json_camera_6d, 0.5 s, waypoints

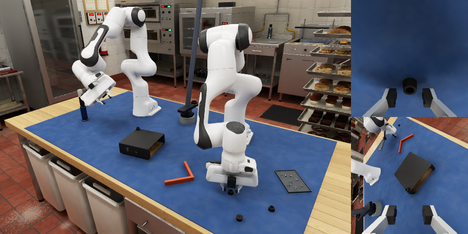R -378 -97 1382, 67 71 -24, -73 68 -3, 38. L 226 293 1032, 3 92 40, 97 7 -21, 38. Camera 717, -3 -91 -40
{"right": {"position": [-0.378, -0.097, 1.382], "rotation": [-0.141, -0.193, -0.971, -0.730, 0.682, -0.029], "gripper": 0.038}, "left": {"position": [0.226, 0.293, 1.032], "rotation": [0.222, -0.394, 0.892, 0.975, 0.066, -0.213], "gripper": 0.038}}

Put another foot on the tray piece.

{"right": {"position": [-0.461, -0.156, 1.356], "rotation": [-0.409, -0.394, -0.823, -0.456, 0.869, -0.190], "gripper": 0.038}, "left": {"position": [0.227, 0.302, 1.037], "rotation": [0.222, -0.394, 0.892, 0.975, 0.067, -0.213], "gripper": 0.038}}
